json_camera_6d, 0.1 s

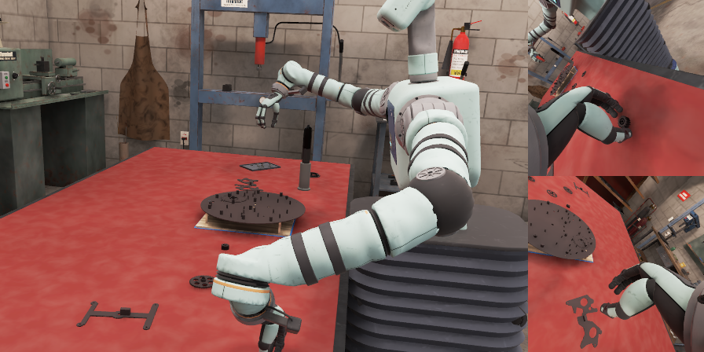R 14 -180 1790, -5 97 25, -82 10 -56, 27, tips 13 20 105, 20 59 106, 5 59 105. L 8 290 821, -5 97 25, -35 22 -91, 30, tips 13 -18 105, 20 -61 105, 6 -61 105. Base. Camera 501, 5 -97 -25
{"right": {"position": [0.014, -0.180, 1.790], "rotation": [0.571, 0.232, -0.788, -0.819, 0.101, -0.564], "gripper": 0.027, "thumb": [0.013, 0.020, 0.105], "index": [0.020, 0.059, 0.106], "middle": [0.005, 0.059, 0.105]}, "left": {"position": [0.008, 0.290, 0.821], "rotation": [0.937, 0.130, -0.323, -0.345, 0.219, -0.912], "gripper": 0.030, "thumb": [0.013, -0.018, 0.105], "index": [0.020, -0.061, 0.105], "middle": [0.006, -0.061, 0.105]}, "base": [0.000, 0.000, 0.000]}

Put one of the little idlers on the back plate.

{"right": {"position": [0.014, -0.181, 1.790], "rotation": [0.571, 0.232, -0.788, -0.819, 0.101, -0.564], "gripper": 0.027, "thumb": [0.013, 0.020, 0.105], "index": [0.020, 0.059, 0.106], "middle": [0.005, 0.059, 0.105]}, "left": {"position": [0.008, 0.294, 0.821], "rotation": [0.937, 0.131, -0.323, -0.345, 0.218, -0.913], "gripper": 0.030, "thumb": [0.013, -0.018, 0.105], "index": [0.020, -0.061, 0.105], "middle": [0.006, -0.061, 0.105]}, "base": [0.000, 0.000, 0.000]}
